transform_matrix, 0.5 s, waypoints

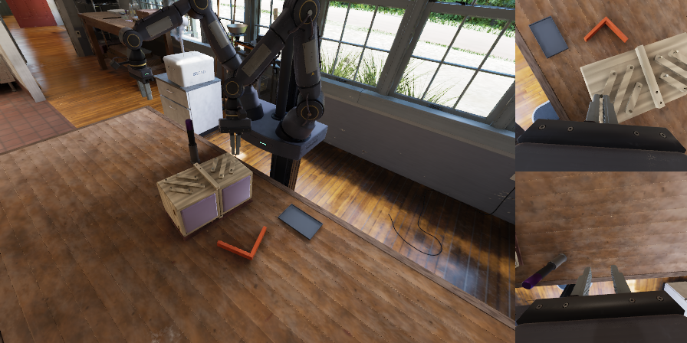R 453 -401 291, 0 0 -100, 0 -100 0, 36. L 403 102 214, 26 27 -93, 82 -56 7, 6. Base. Camera 900 605 725, -59 -47 -65, -65 76 5
right matrix: 1.000 0.003 -0.002 0.453 0.003 -1.000 0.004 -0.401 -0.002 -0.004 -1.000 0.291; gripper: 0.036
left matrix: 0.502 0.825 0.260 0.403 0.783 -0.562 0.268 0.102 0.367 0.069 -0.928 0.214; gripper: 0.006
base: 0.000 0.000 0.000

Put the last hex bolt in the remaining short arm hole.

right matrix: 1.000 0.003 -0.002 0.453 0.003 -1.000 0.003 -0.400 -0.002 -0.003 -1.000 0.291
left matrix: 0.576 0.784 0.230 0.405 0.731 -0.620 0.285 0.087 0.366 0.004 -0.931 0.199; gripper: 0.000
